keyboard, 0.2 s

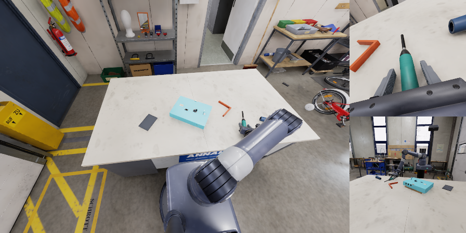R 577 827 514, 21 46 87, 97 1 -24, 58. Base. Head -6 54. Camera 843, 0 81 59, 100 0 0

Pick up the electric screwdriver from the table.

> d1 w1
